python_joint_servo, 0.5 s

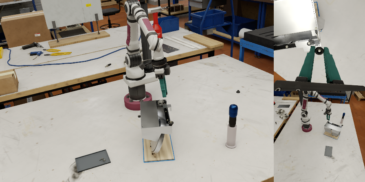R joints 0 8 115 -11 63 -74, 336 23 214, 6 8 -99, -81 59 0, 21. Camera 1382 -471 818, -85 29 -45, 37 92 -10
arm.servo_j([-0.005, 0.133, 2.013, -0.187, 1.095, -1.291])
arm.gripper.move(0.021)

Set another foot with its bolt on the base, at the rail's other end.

arm.servo_j([-0.006, 0.142, 2.022, -0.178, 1.075, -1.286])
arm.gripper.move(0.000)
